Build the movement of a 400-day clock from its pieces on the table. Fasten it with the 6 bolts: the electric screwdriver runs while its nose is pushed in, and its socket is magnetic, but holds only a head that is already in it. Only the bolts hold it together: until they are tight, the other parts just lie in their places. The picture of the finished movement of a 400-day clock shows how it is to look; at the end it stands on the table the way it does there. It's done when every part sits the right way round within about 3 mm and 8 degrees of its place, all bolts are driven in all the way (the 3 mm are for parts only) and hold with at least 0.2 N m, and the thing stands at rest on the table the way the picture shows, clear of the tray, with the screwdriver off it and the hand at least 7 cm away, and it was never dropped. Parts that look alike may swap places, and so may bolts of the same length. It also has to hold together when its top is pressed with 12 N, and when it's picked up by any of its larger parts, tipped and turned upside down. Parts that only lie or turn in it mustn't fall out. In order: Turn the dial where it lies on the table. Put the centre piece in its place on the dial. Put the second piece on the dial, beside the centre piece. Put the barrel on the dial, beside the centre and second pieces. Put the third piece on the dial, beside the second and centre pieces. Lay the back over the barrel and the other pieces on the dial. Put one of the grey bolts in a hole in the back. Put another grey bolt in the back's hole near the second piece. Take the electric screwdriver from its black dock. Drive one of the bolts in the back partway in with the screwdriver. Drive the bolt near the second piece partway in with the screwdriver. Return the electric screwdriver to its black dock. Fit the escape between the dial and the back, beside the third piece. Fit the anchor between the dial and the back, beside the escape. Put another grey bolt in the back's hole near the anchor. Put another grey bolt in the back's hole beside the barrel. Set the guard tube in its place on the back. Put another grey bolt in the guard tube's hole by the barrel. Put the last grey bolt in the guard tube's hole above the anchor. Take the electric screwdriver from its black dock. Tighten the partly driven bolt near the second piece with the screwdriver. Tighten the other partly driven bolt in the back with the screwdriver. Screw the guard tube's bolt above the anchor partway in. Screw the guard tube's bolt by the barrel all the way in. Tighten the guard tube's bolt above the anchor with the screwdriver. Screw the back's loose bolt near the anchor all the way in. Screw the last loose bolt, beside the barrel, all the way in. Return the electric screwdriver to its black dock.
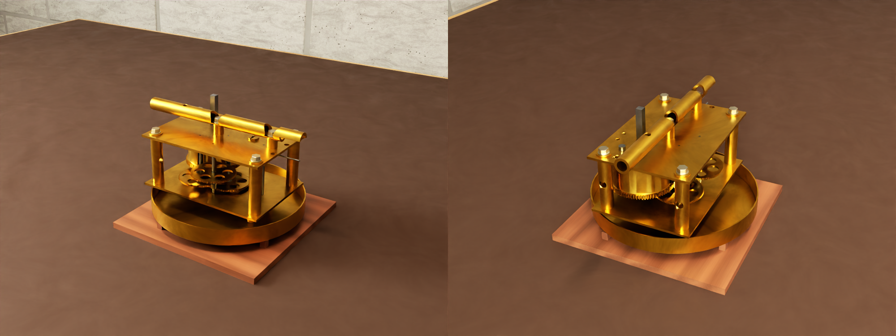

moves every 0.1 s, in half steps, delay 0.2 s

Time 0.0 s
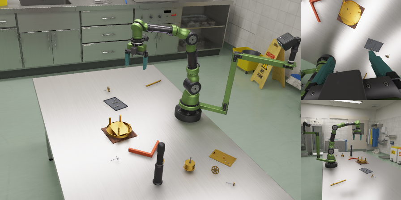C529 R492677654500600500407500537094e564637676

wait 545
R497508497500498500500
R493520490500492500500
R487538482500484500500
R482558473500474500500
R476572465500468500500
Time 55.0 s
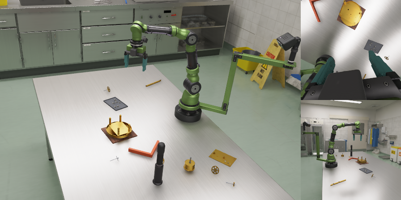C529 R490680653500600500406500533094e564637676

R475578457500466500500
R475578452500464500500
R475574452500464500500
R472572455499464501500
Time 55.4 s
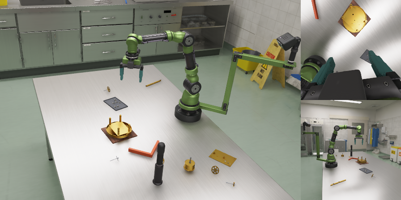C529 R485696645500600500400500509094e559638673

R470574459499466501500
R472576460500466500500
R476578456500464500500
R479580456499464501500
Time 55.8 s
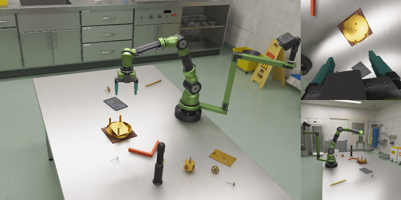C529 R479712635500600500402500483094e550642669

R483580458499464501500
R483580463499468501500
R483576469499474501500
R487564479500484500500
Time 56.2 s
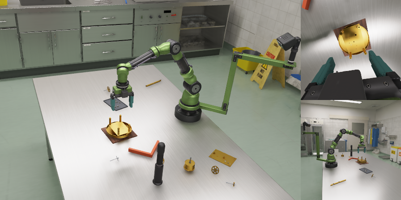C529 R475730626500600500410500457094e540648663

R493548490500492500500
R497528497
R500512500
R501502501
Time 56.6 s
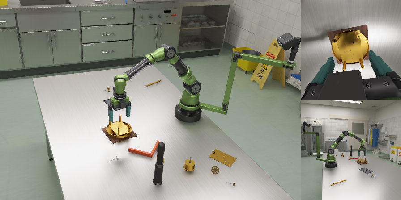C529 R473743622500600500415500447094e533653659

hold
hold
hold
hold
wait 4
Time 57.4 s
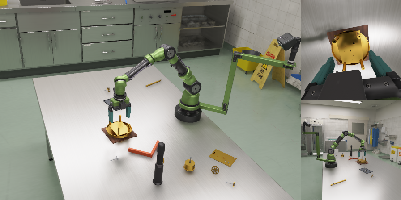C529 R473743622500600500415500447094e533654659

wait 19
R500510500
R500522503
R501530504
R501534507
R503538506
R501536504
